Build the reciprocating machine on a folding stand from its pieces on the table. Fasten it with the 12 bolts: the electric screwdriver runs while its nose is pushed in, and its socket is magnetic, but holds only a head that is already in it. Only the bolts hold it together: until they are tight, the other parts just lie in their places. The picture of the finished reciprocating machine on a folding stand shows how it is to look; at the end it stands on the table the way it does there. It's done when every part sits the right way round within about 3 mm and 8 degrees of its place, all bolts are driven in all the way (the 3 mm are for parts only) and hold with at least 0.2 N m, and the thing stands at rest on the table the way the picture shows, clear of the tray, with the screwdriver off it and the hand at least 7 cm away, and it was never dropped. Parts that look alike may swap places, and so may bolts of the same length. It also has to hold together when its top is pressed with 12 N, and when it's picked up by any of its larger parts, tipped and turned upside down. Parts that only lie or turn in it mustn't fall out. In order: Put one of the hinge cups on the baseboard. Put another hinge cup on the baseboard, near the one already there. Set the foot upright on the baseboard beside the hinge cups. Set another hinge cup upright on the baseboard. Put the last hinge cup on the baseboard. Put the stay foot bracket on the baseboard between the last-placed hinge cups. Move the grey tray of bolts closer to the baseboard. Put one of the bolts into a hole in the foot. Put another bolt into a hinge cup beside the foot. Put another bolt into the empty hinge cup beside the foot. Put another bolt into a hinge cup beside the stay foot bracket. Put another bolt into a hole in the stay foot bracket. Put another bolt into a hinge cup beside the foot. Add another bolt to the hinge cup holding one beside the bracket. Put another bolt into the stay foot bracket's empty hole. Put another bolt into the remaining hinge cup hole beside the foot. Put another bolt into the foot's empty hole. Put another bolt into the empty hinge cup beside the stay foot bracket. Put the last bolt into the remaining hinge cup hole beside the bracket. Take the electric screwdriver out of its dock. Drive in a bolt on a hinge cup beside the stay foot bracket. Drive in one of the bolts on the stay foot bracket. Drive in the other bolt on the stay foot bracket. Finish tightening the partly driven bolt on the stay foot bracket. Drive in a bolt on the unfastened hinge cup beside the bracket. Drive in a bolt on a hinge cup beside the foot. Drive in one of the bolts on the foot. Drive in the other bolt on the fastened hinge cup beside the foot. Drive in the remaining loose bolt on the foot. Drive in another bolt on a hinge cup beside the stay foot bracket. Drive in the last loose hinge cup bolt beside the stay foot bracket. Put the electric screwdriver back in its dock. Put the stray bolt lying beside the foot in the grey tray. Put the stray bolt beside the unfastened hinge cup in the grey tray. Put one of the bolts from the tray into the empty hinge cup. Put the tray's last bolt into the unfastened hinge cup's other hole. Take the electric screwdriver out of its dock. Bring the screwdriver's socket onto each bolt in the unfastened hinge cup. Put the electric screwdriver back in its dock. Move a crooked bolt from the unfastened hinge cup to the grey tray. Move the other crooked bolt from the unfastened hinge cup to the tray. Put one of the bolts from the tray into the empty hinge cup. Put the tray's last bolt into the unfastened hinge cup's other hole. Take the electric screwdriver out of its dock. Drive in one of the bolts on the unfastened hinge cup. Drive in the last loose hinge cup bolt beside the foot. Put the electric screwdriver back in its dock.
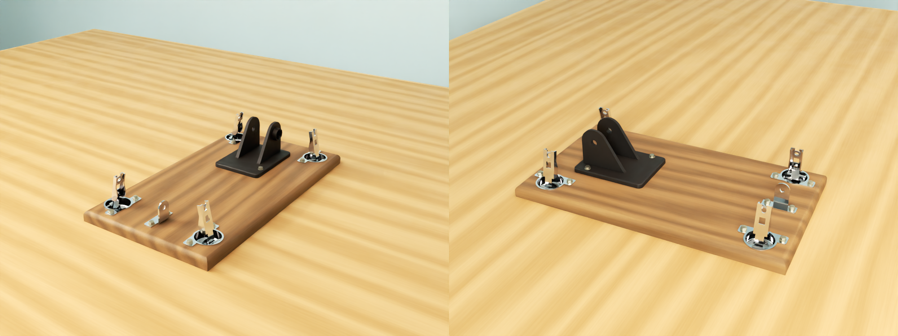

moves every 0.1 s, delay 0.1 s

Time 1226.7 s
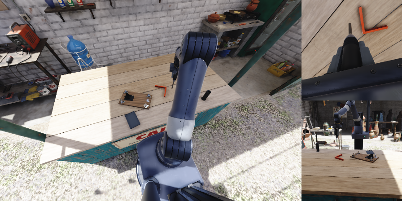C556 R543646406502599515401500511033e534544325

R447503503500489500500
R447504503500489500500
R448504504500490500500
R448504505500490501500
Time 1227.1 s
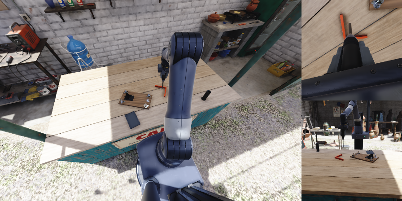C556 R519648407500599515400500495033e525545326

R450504504500489501500
R450504503501489500500
R448504503501490500500
R448503503500490500500
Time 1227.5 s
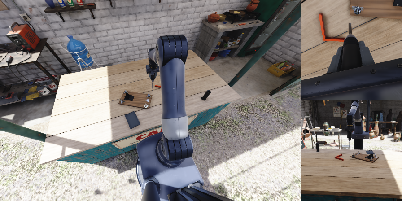C556 R497651409497599515402501479033e515548329

R449504503500490501500
R450505504500490501500
R449505503500490500500
R449506503500490500500
